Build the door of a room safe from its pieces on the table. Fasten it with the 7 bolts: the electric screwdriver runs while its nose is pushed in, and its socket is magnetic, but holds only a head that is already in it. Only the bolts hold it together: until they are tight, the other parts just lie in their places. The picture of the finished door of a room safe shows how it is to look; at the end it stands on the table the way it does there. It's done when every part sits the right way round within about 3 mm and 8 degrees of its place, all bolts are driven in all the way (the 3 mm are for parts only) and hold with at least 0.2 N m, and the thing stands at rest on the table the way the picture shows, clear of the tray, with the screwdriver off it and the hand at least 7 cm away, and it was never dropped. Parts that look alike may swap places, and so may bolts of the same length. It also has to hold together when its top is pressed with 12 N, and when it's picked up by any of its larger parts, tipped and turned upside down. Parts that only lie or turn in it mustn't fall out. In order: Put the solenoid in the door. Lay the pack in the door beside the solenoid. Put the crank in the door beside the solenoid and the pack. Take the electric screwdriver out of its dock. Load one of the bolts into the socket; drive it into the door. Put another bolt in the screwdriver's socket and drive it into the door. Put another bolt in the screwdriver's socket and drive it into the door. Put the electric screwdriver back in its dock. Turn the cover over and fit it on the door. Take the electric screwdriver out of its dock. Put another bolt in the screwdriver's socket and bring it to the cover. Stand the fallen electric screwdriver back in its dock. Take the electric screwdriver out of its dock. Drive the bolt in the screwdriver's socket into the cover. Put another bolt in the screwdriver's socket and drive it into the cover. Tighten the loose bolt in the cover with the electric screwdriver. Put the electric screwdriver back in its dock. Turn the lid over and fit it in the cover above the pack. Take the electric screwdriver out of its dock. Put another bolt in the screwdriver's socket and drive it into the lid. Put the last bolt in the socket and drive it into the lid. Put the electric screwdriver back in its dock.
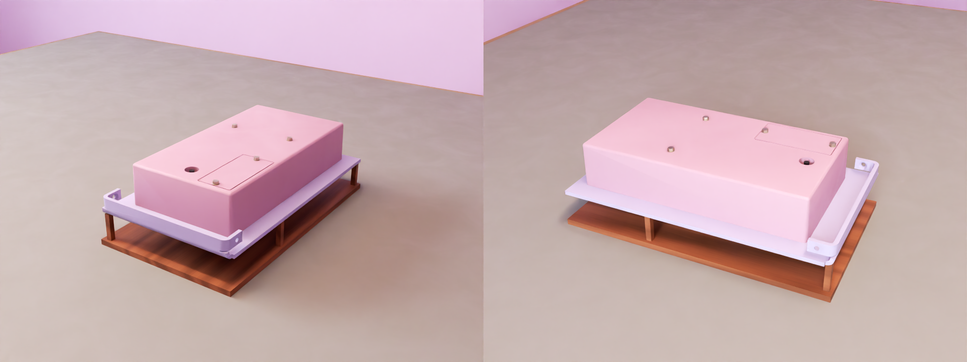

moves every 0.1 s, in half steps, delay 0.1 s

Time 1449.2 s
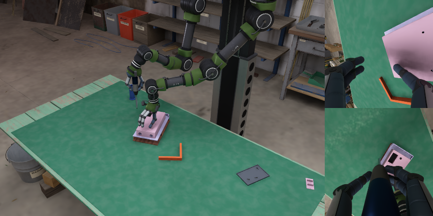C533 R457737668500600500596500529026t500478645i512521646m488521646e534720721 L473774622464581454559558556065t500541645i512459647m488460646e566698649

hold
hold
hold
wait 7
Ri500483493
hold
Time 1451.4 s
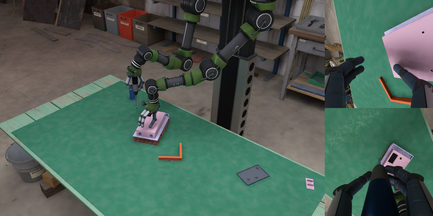C533 R457737668500600500596500529026t500478645i512521646m488521646e534720721 L473774622464581454559558556065t500541645i512459647m488460646e566698649

hold
hold
hold
hold
hold
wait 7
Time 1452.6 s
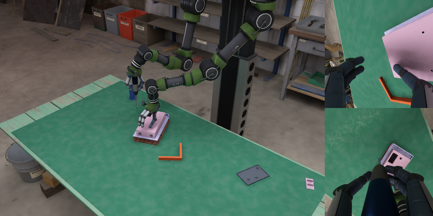C533 R457737668500600500596500529026t500478645i512521646m488521646e534720721 L473774622464581454559558556065t500541645i512459647m488460646e566698649

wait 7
Ri500484494
hold
hold
hold
hold
hold
hold
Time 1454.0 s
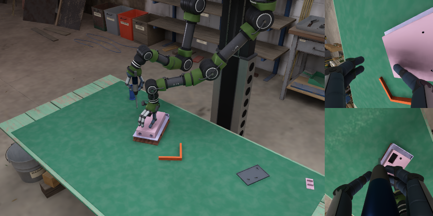C533 R457737668500600500596500529026t500478645i512521646m488521646e534720721 L473774622464581454559558556065t500541645i512459647m488460646e566698649

hold
hold
hold
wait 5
R507496493 L509488495500504500500
R511496484 L520474491498508498500
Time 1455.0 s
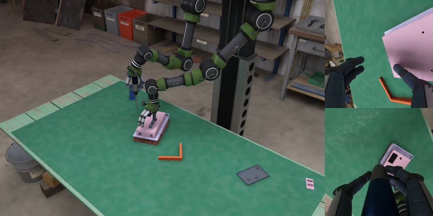C533 R457737667500600500596500529026t500478645i512521646m488521646e534720721 L473774622464581454559558556065t500541645i512459647m488460646e567698649

R520498469 L543472475499518496500
R526498454 L571480456497530491500
R532498445 L596496438496540487500
R535498439 L610508430497546485500
R536500437 L615516427495548485500
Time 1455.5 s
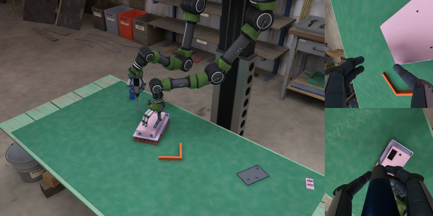C533 R461737659500600500596500529026t500478645i512521646m488521646e534719719 L486771614460583460572555542065t500541645i512459647m488460646e580707647

R536502437 L614520429497550485500
R536504437 L614518429495550485500
R535508441 L618516430495550485500
R531514449 L620516430495548485500
R525522462 L620516428495548485500
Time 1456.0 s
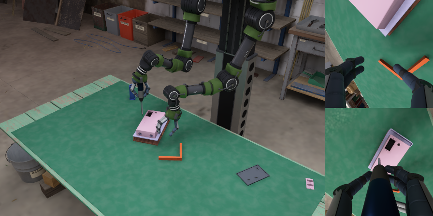C533 R467739647500600500596500529026t500478645i512521646m488521646e534718714 L508775600457586472587548513065t500541645i512459647m488460646e597716645

R517524475 L618518428495548485500
R508522487 L615520427495550485500
R505516497 L612522429495550485500
L610522428495550485500
L612524429495550485500
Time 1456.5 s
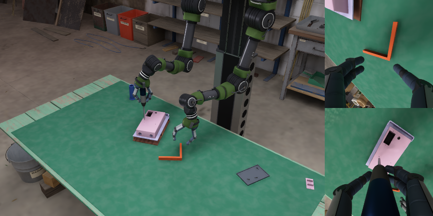C533 R469743644500600500596500529026t500478645i512521646m488521646e534719714 L528779588457589484590540485065t500541645i512459647m488460646e610719645

L612524429495550485500
L616524431495548483500
L618522430495548483500
L618520432495548483500
L616520431495550485500
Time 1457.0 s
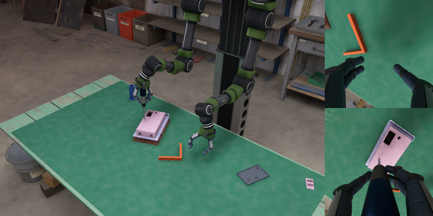C533 R469744644500600500596500529026t500478645i512521646m488521646e534719714 L552784572464593496582530452065t500541645i512459647m488460646e618720646

L616522431495550485500
L616524431495550485500
Rt500520492 L616522431495550485500
L615522433495550485500
L616520431495550485500
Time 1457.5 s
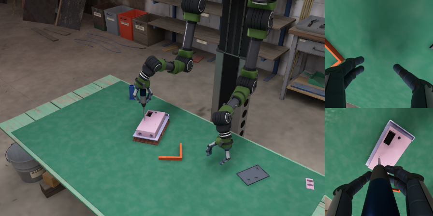C533 R469744644500600500596500529026t500478645i512521646m488521646e534719714 L572788560472596504566522428065t500541645i512459647m488460646e621721644

L616518429495548485500
L614520429495548485500
L612522430495548485500
L603520437495544485500
L591518445494540487500
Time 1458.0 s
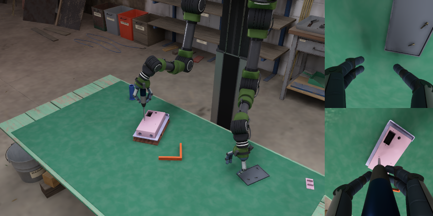C533 R469744644500600500596500529026t500478645i512521646m488521646e534719714 L594793546483598509540515410065t500541645i512459647m488460646e623720638

L573512456494532489500
L555510467495524493500
L536506480497514495500
hold
hold
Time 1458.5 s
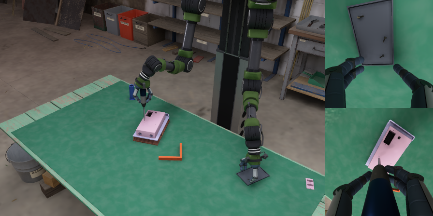C533 R469744644500600500596500529026t500478645i512521646m488521646e534719714 L607795539490599509523511403065t500541645i512459647m488460646e624719634

hold
hold
hold
hold
hold
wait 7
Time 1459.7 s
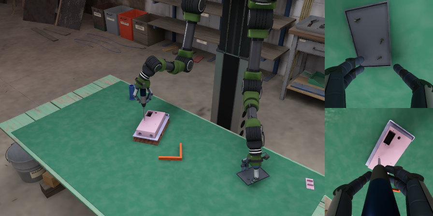C533 R469744644500600500596500529026t500478645i512521646m488521646e534719714 L607796538491599509523511403065t500541645i512459647m488460646e624719634

hold
hold
hold
hold
hold
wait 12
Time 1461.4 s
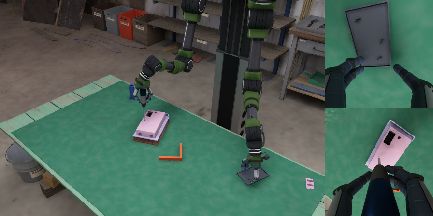C533 R469744644500600500596500529026t500478645i512521646m488521646e534719714 L607796538491599509523511403065t500541645i512459647m488460646e624719634

hold
hold
hold
hold
hold
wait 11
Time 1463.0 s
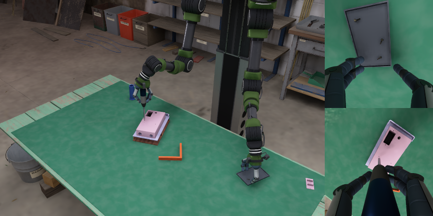C533 R469744644500600500596500529026t500478645i512521646m488521646e534719714 L607796538491599509523511403065t500541645i512459647m488460646e624719634

hold
hold
hold
hold
hold
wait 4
